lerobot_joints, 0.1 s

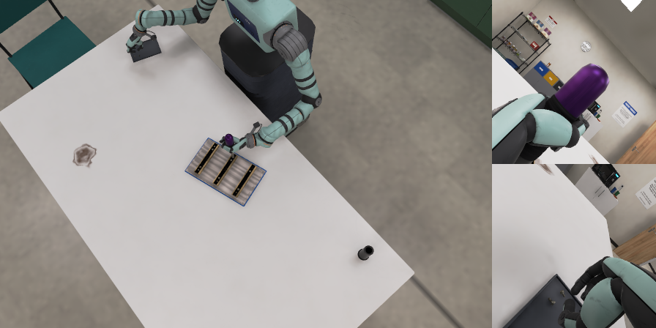R joints 15 16 23 109 44 -100 31, 474 -408 34, 0 0 -100, 97 -24 0, 2, tips 15 29 91, 15 51 92, 5 36 62. L joints 0 26 11 108 117 -30 21, 494 290 181, 47 -88 11, -88 -48 -7, 0, tips 30 -52 87, 16 -29 66, 5 -26 63. Torso joints 222. Base. Camera 829 980 1909, -19 -29 -94, -76 64 -5
{"right_j1.pos": 15.1, "right_j2.pos": 16.2, "right_j3.pos": 22.8, "right_j4.pos": 108.9, "right_j5.pos": 44.5, "right_j6.pos": -99.5, "right_j7.pos": 31.2, "right_grip.pos": 3, "right_thumb_x.pos": 14.8, "right_thumb_y.pos": 28.5, "right_thumb_z.pos": 90.9, "right_index_x.pos": 15.0, "right_index_y.pos": 50.5, "right_index_z.pos": 92.0, "right_middle_x.pos": 5.5, "right_middle_y.pos": 36.4, "right_middle_z.pos": 62.2, "left_j1.pos": 0.1, "left_j2.pos": 26.1, "left_j3.pos": 10.8, "left_j4.pos": 108.3, "left_j5.pos": 116.7, "left_j6.pos": -30.0, "left_j7.pos": 21.3, "left_grip.pos": 0, "left_thumb_x.pos": 30.3, "left_thumb_y.pos": -52.0, "left_thumb_z.pos": 87.1, "left_index_x.pos": 16.3, "left_index_y.pos": -28.6, "left_index_z.pos": 65.7, "left_middle_x.pos": 4.6, "left_middle_y.pos": -25.8, "left_middle_z.pos": 63.2, "t1.pos": 221.5, "forward.pos": 0.0, "left.pos": 0.0, "turn_left.pos": 0.0}

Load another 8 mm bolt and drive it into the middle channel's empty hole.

{"right_j1.pos": 15.2, "right_j2.pos": 16.2, "right_j3.pos": 22.7, "right_j4.pos": 108.9, "right_j5.pos": 44.4, "right_j6.pos": -99.6, "right_j7.pos": 31.3, "right_grip.pos": 3, "right_thumb_x.pos": 14.8, "right_thumb_y.pos": 28.6, "right_thumb_z.pos": 90.9, "right_index_x.pos": 14.7, "right_index_y.pos": 50.4, "right_index_z.pos": 91.8, "right_middle_x.pos": 5.4, "right_middle_y.pos": 36.5, "right_middle_z.pos": 62.4, "left_j1.pos": 0.4, "left_j2.pos": 24.4, "left_j3.pos": 11.3, "left_j4.pos": 107.4, "left_j5.pos": 118.5, "left_j6.pos": -31.2, "left_j7.pos": 19.8, "left_grip.pos": 0, "left_thumb_x.pos": 28.3, "left_thumb_y.pos": -63.0, "left_thumb_z.pos": 80.3, "left_index_x.pos": 16.4, "left_index_y.pos": -36.6, "left_index_z.pos": 41.9, "left_middle_x.pos": 4.8, "left_middle_y.pos": -39.7, "left_middle_z.pos": 47.0, "t1.pos": 221.1, "forward.pos": 0.0, "left.pos": -0.2, "turn_left.pos": 0.0}
